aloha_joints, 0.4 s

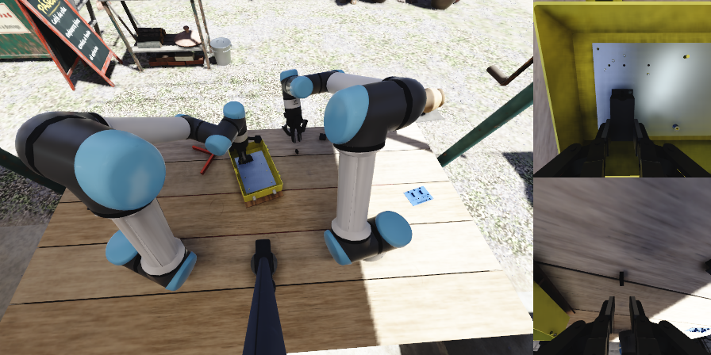R joints 12 32 86 87 94 -6, 561 -192 89, -47 -16 -87, 32 -95 0, 21. L joints 26 16 115 131 90 -48, 464 77 77, 0 1 -100, -96 -28 0, 27. Camera -94 -4 847, 50 -3 -87, -6 -100 0
[0.450, 0.276, 2.004, 2.281, 1.575, -0.839, 0.32, 0.210, 0.550, 1.494, 1.520, 1.634, -0.100, 0.24]

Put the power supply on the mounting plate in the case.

[0.450, 0.284, 2.009, 2.294, 1.574, -0.839, 0.02, 0.210, 0.550, 1.494, 1.520, 1.634, -0.100, 0.24]
